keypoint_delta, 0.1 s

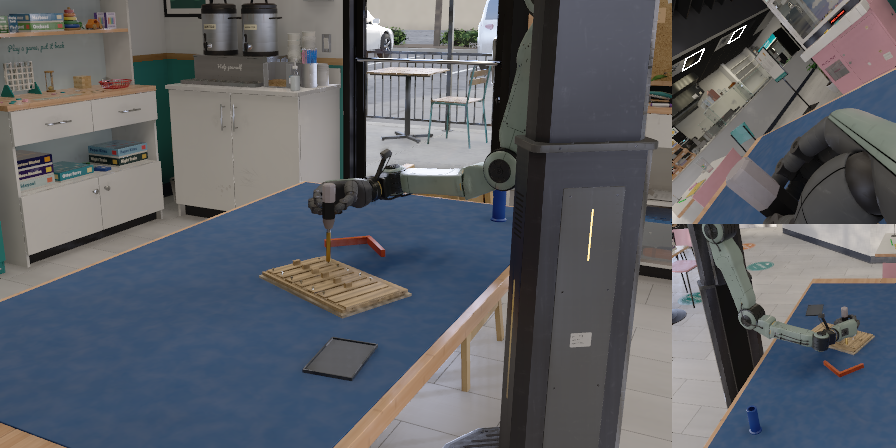R -19 475 1776, -23 17 -96, -97 0 24, 23, tips 19 35 148, 30 77 150, 9 77 149, -14 52 67. Base. Camera 637, 0 28 96, 100 1 0

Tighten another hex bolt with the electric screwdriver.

R501505500485500503515501496t505540483i498480493m499481491r500500500 B500500500
